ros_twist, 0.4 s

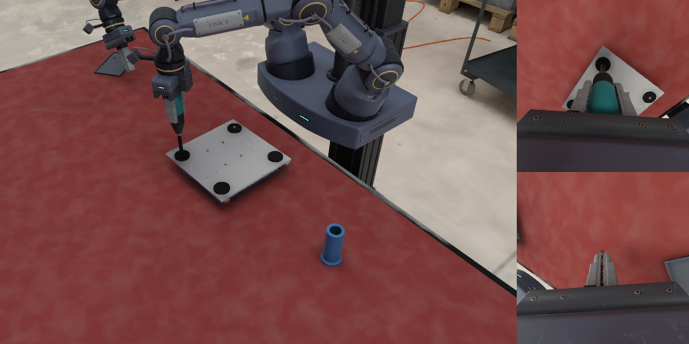R 489 -438 70, 3 53 -85, 24 -83 -51, 2. L 575 17 180, 0 0 -100, -83 -56 0, 35. Base. Camera 1029 912 872, -46 -58 -67, -79 62 0

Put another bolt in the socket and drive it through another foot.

right_twist: {linear: {x: -0.007, y: 0.188, z: 0.018}, angular: {x: 0.38, y: -0.39, z: 0.47}}
right_gripper: {position: 0.000}
left_twist: {linear: {x: 0.000, y: 0.000, z: -0.001}, angular: {x: 0.00, y: 0.00, z: 0.00}}
left_gripper: {position: 0.001}
cmd_vel: {linear: {x: 0.000, y: 0.000}, angular: {z: 0.000}}
